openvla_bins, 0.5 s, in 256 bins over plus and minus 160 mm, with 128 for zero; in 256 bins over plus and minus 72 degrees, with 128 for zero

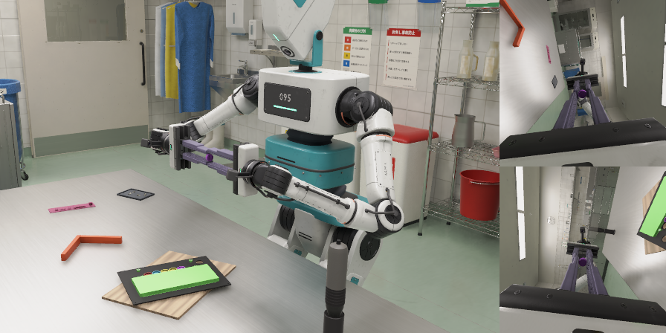R -117 -27 1480, 62 22 -75, -1 96 27, 20. L -98 -23 1465, -62 -22 75, 1 -96 -27, 29. Base. Camera 1400, 1 -96 -27

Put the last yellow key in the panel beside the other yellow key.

128 128 129 128 128 128 69 128 128 127 128 128 128 27 128 128 128
